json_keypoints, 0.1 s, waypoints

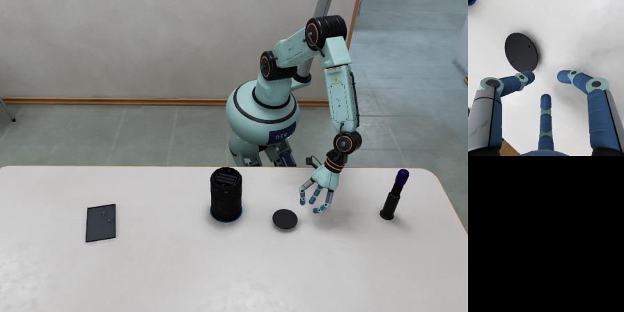R 463 -217 62, -1 -44 -90, 48 79 -39, 40, tips 0 -28 146, 24 14 147, -24 14 147. Base. Camera 1109 -948 1109, -63 41 -66, 53 85 1
{"arm": {"points": [464.3, -164.4, 170.4, 449.0, -240.2, 73.9, 477.9, -193.1, 50.9], "thumb": [0.0, -27.6, 146.0], "index": [24.4, 13.7, 146.5], "middle": [-24.5, 14.0, 146.7]}, "base": [0.0, 0.0, 0.000]}

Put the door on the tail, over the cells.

{"arm": {"points": [457.0, -172.7, 142.1, 451.2, -256.5, 51.2, 461.0, -204.1, 22.5], "thumb": [0.0, -27.9, 147.1], "index": [24.6, 14.6, 147.2], "middle": [-24.7, 14.0, 146.9]}, "base": [-0.1, -0.5, 0.000]}
